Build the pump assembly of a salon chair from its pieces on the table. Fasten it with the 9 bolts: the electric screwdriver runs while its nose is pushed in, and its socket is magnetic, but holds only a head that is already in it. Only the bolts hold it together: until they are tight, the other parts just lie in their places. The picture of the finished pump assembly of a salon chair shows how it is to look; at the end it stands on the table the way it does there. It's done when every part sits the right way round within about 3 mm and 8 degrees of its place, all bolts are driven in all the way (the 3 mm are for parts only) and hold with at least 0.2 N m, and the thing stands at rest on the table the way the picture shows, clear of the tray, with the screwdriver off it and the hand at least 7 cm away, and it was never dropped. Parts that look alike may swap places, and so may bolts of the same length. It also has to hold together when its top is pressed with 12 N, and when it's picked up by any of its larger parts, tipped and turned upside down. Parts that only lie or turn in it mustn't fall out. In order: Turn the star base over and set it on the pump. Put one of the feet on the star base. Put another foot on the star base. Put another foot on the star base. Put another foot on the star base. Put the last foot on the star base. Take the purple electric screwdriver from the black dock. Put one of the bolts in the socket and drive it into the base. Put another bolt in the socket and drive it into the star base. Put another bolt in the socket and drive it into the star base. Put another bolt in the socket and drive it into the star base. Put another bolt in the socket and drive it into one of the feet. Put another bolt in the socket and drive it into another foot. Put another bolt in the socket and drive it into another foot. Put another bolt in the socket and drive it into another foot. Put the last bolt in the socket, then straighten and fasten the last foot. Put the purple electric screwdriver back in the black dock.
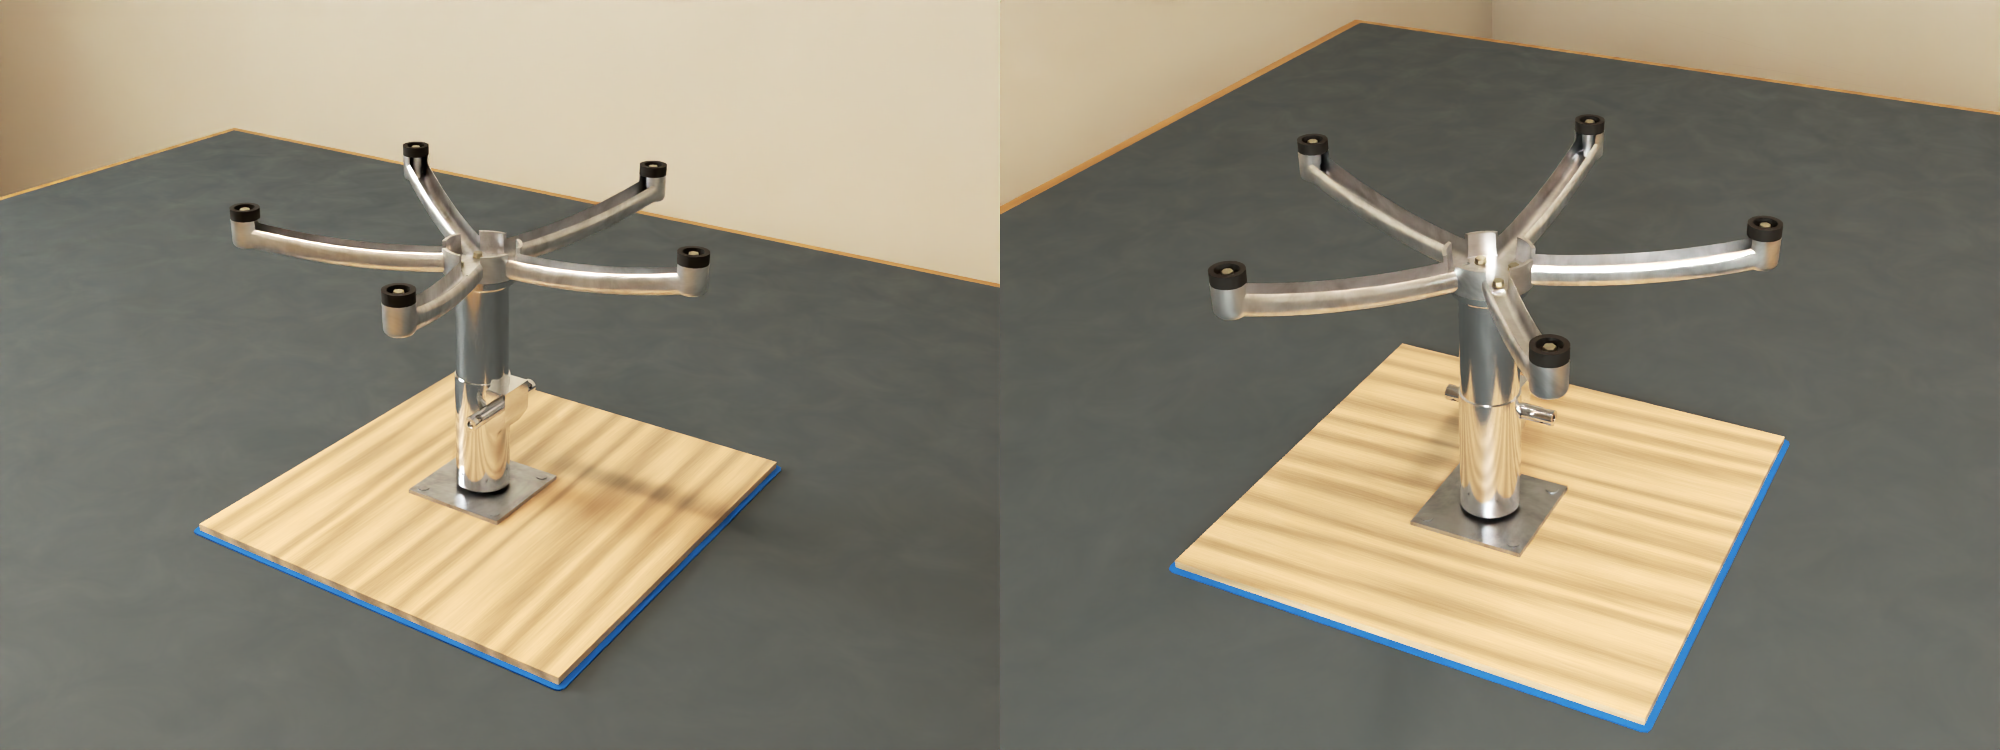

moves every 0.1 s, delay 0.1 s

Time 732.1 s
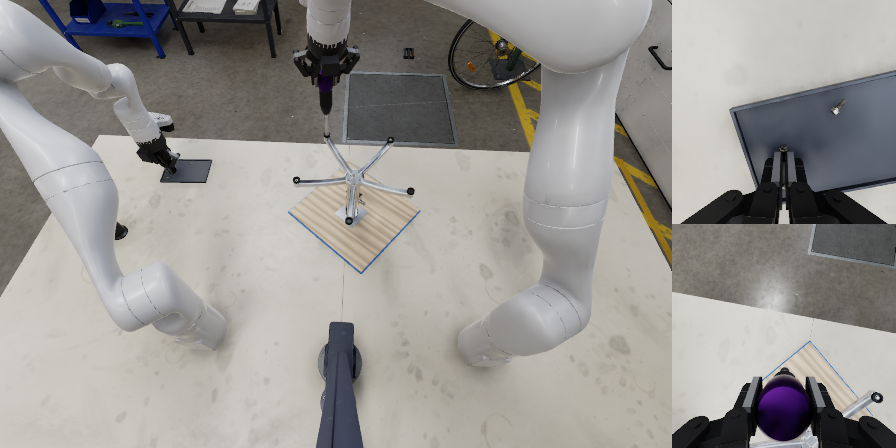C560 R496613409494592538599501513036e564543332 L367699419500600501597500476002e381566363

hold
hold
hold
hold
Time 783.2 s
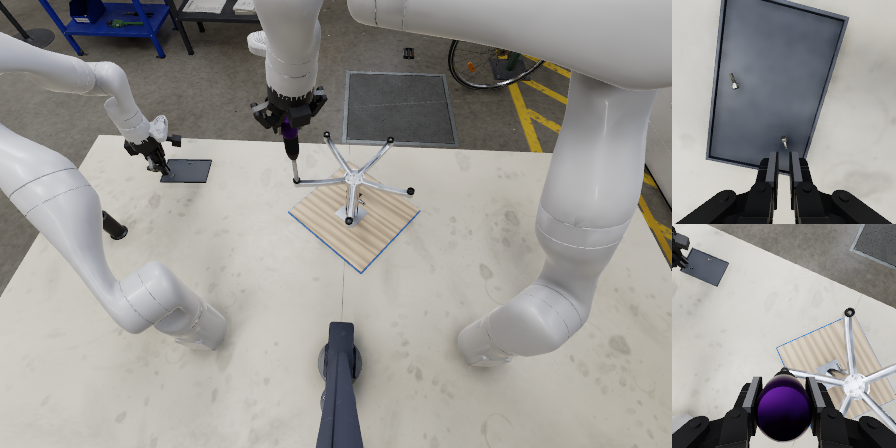C560 R477612370484592535592502538036e565535316 L366694415500600500521500402009e368565353

R499501500
hold
hold
hold
hold
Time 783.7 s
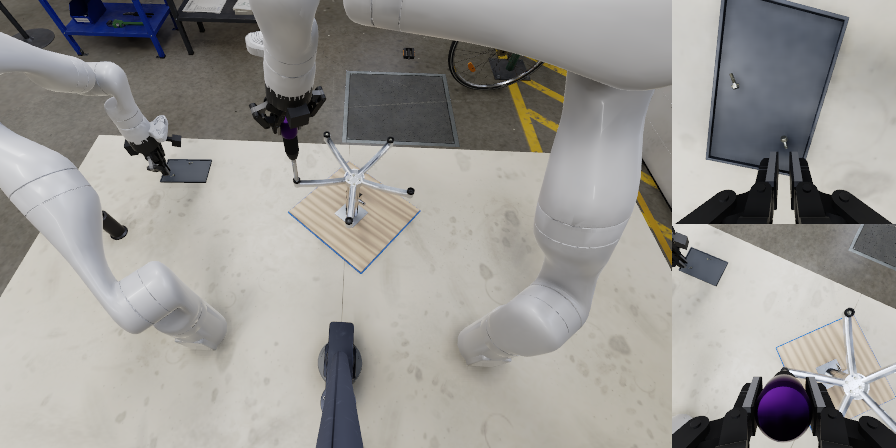C560 R477612370484592535592501538036e564536316 L366694415500600500521500402009e368565353

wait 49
R500503500
R500505500
R500505500
hold
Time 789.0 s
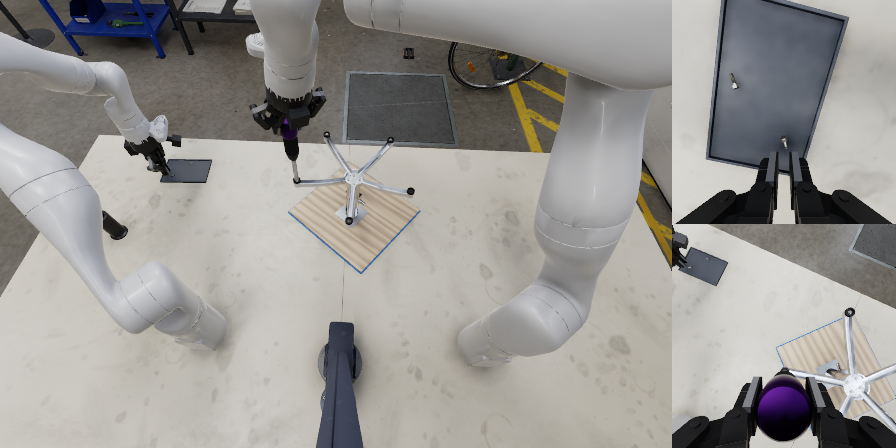C560 R477612370484592535592501538036e564536316 L366694415500600500521500402009e368565353

R500505500
hold
hold
hold
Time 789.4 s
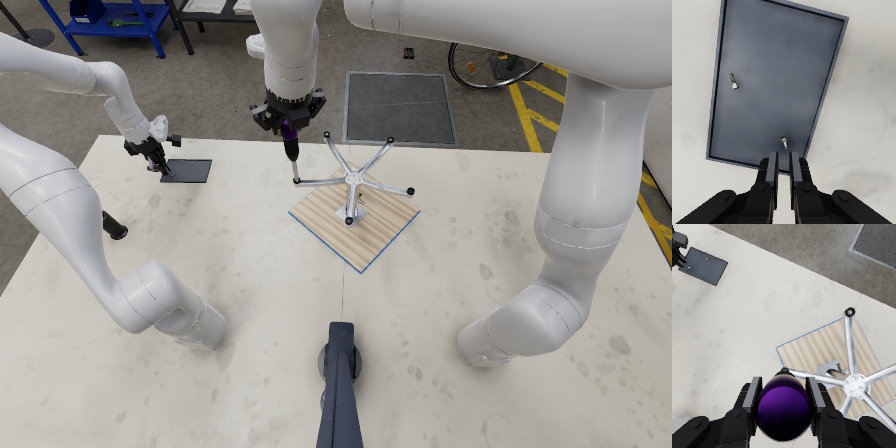C560 R477612370484592535592501538036e564536316 L366694415500600500521500402009e368565353

hold
hold
hold
R500505500
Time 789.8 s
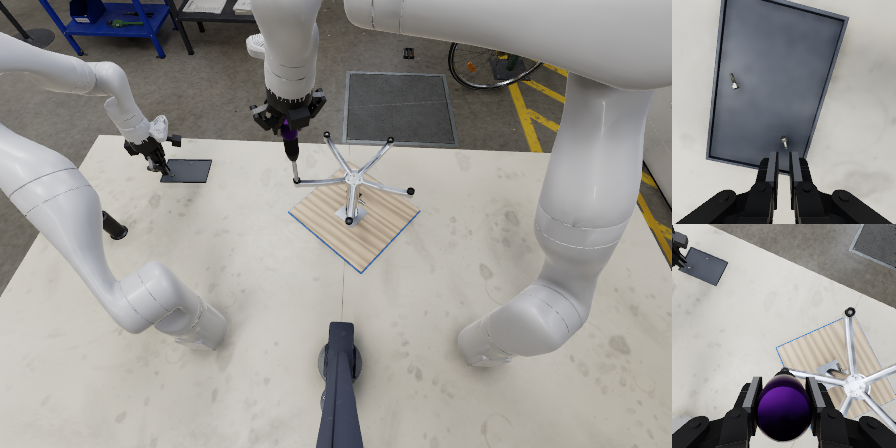C560 R477612370484592535592501538036e564536316 L366694415500600500521500402009e368565353

hold
R500505500 L500501500
R500505501 L500502500500497500500
L500504499499493500500
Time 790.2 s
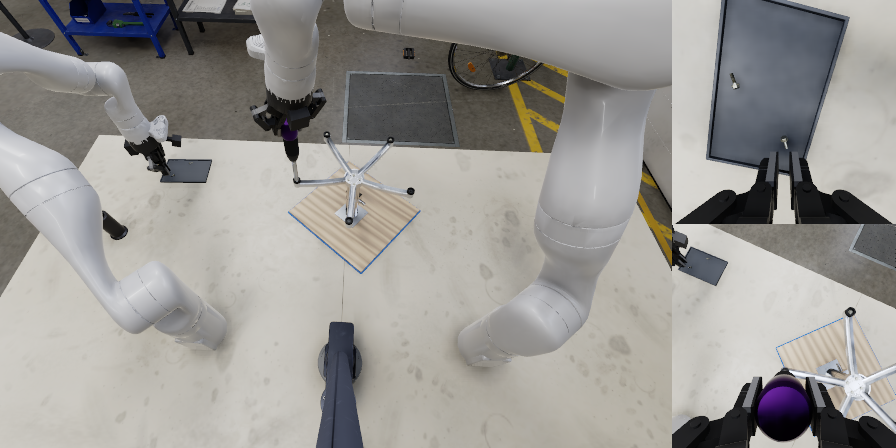C560 R477613370484592535592501538036e564536316 L366694415500600500521500402009e368565353

R500506501 L500506499500490500500
L500507499500489500500
L500508498500489500500
R500505500 L501508499500491500500
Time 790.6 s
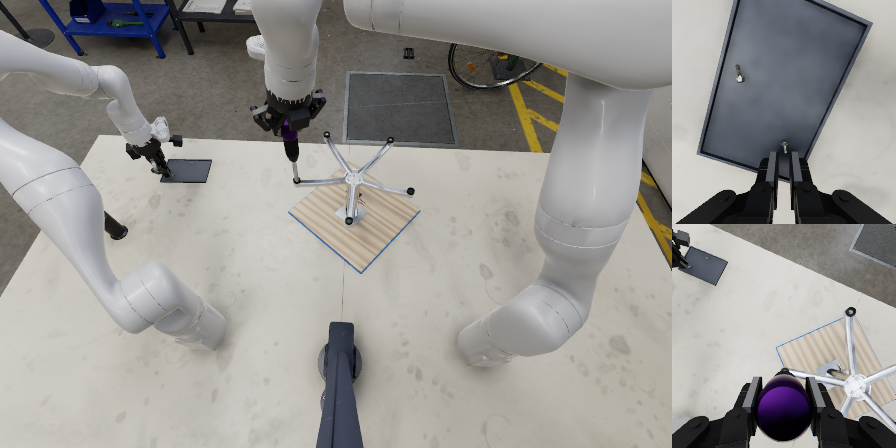C560 R477613370484592535592501538036e564536316 L366697415500600500535500406009e369566355

R500506500 L500507499500495500500
L500505499
L500506499
R500506501
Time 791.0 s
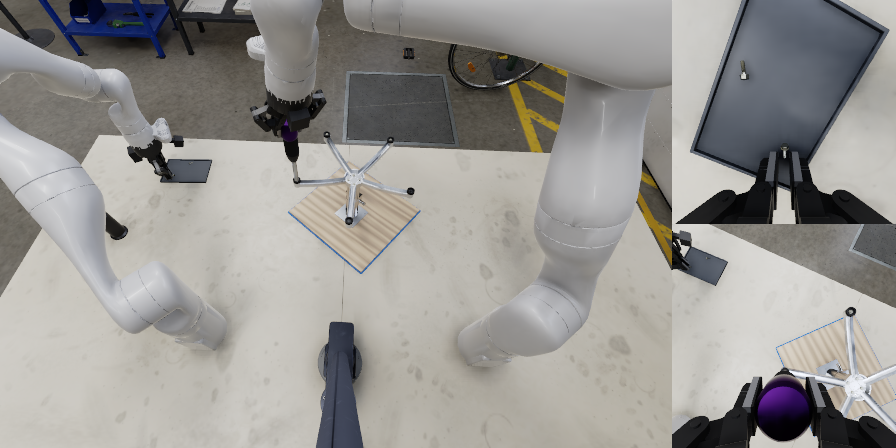C560 R477613370484592535592501538036e564536316 L366698415500600500542500409009e370566356

hold
R500507500 L500505499500500500490
hold
hold
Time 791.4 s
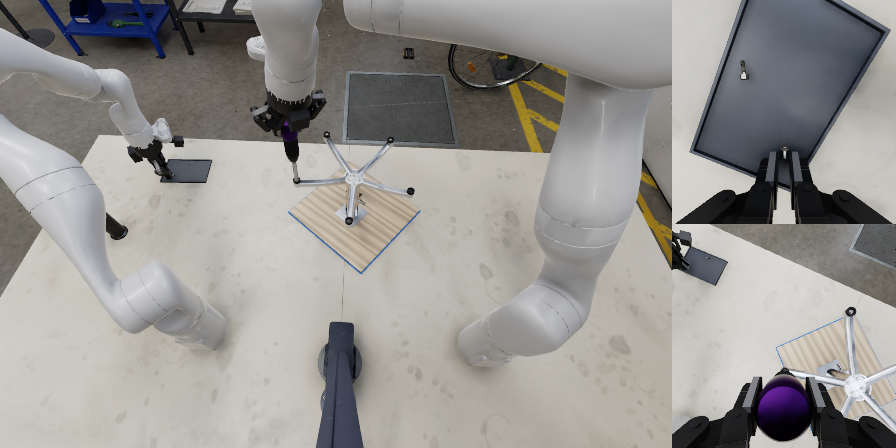C560 R477613370484592535592501538036e564536316 L366699415500600500542500409009e370566356

hold
hold
hold
hold
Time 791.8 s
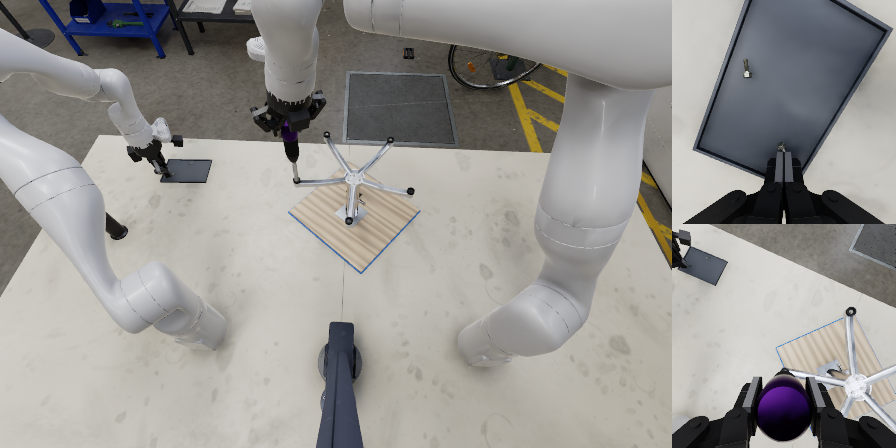C560 R477613370484592535592501538036e564536316 L366698415500600501542501409000e370566356

hold
hold
hold
L500500500500500500500
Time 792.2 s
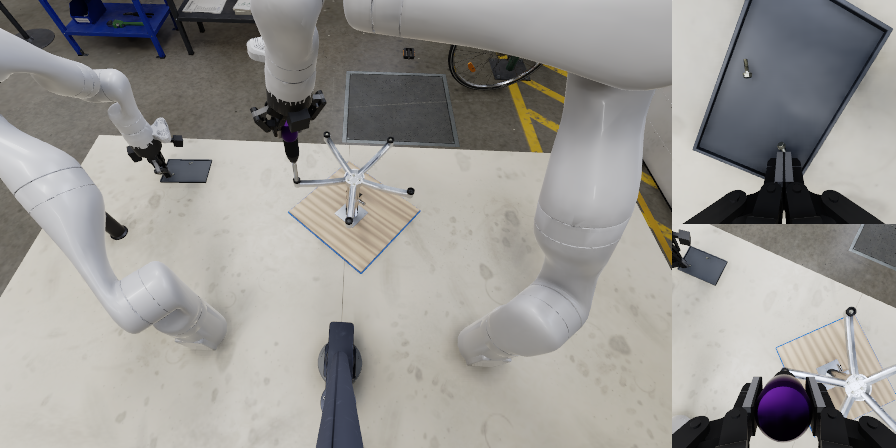C560 R477614370484592535592501538036e564536316 L366698415500600501542501409000e370566356

hold
hold
hold
hold
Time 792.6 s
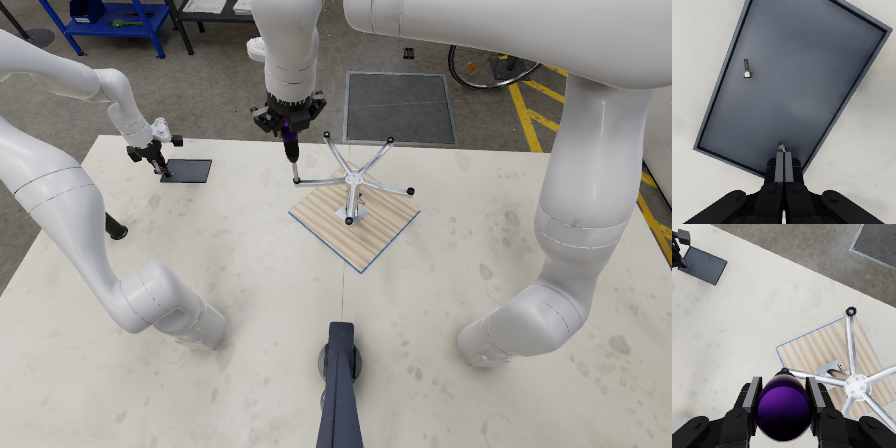C560 R477614370484592535592501538036e564536316 L366698415500600501542501409000e370566356

hold
R500506501
hold
hold
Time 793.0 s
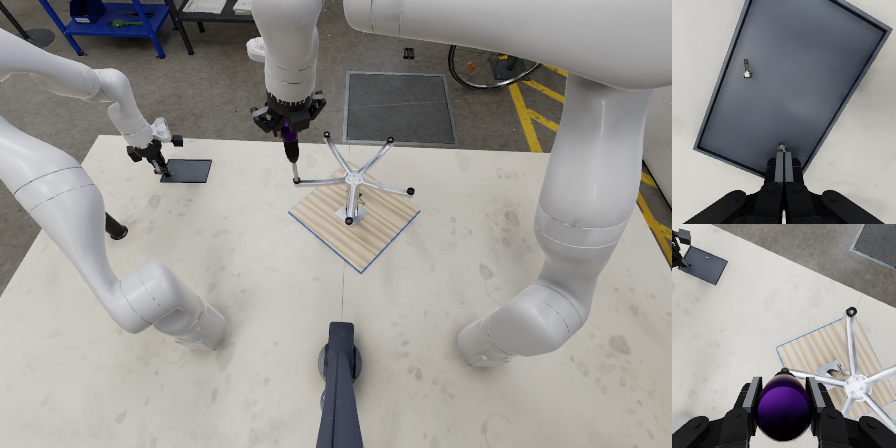C560 R477614370484592535592501539036e564536316 L366698415500600501542501409000e370566356

hold
hold
hold
hold
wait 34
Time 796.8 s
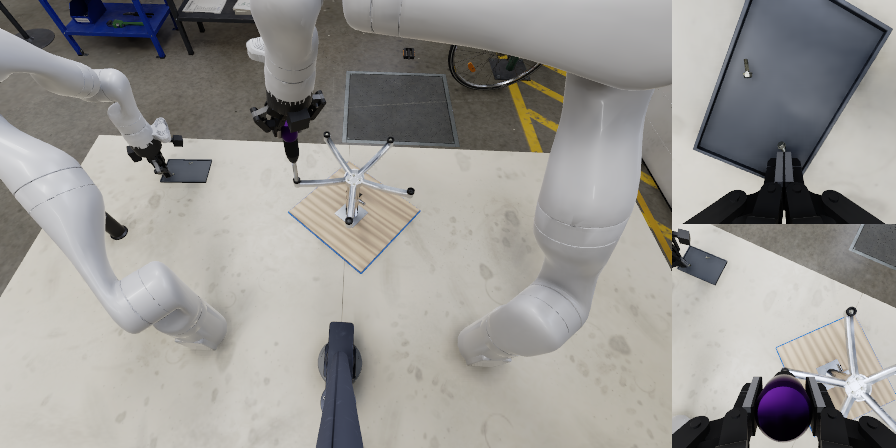C560 R477614370484592535592501538036e564536317 L366698415500600501542501409000e370566356

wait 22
R500506500
hold
hold
hold
hold
hold
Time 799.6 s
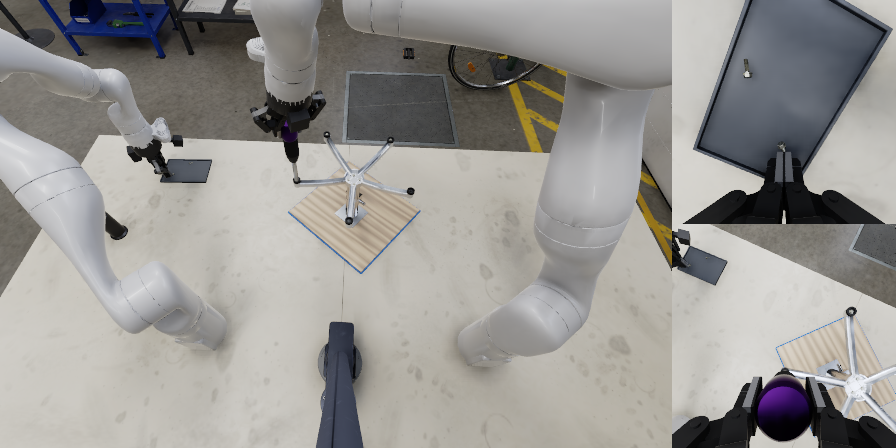C560 R477614370484592535592501538036e564536316 L366698415500600501542501409000e370566356

hold
hold
hold
hold
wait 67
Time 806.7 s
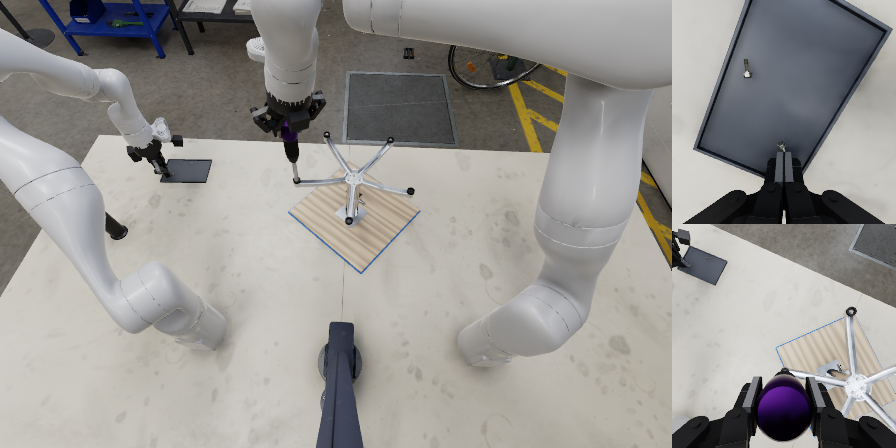C560 R477614370484592535592501538036e564536316 L366698415500600501542501409000e370566356

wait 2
L500500500
R500505501 L500498500
R500504501 L500496500500498500500
R500503500 L500494500500494500514
